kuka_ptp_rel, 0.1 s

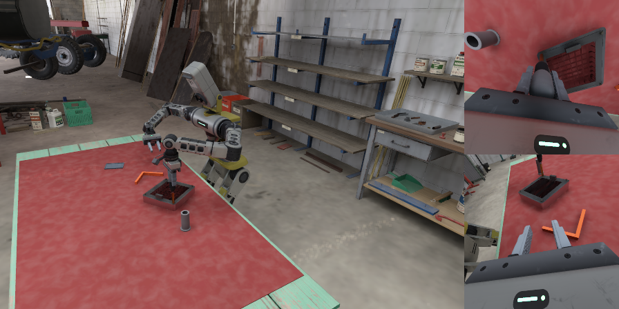R joints 5 84 -22 124 -39 42 -79, 345 -175 140, 18 90 -40, 98 -19 0, 40. L joints 93 55 -84 94 -88 98 34, 469 290 165, 0 0 -100, -10 -100 0, 34. Torso joints 322. Base. Camera 1048 1488 894, -57 -72 -40, -79 61 3

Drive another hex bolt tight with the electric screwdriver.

R: PTP_REL {A1 -0.21, A2 0.20, A3 0.08, A4 0.04, A5 0.33, A6 -0.10, A7 -0.35}
L: PTP_REL {A1 1.07, A2 -0.36, A3 0.63, A4 -0.35, A5 0.65, A6 1.44, A7 0.16}
L: GRIP(24.1)
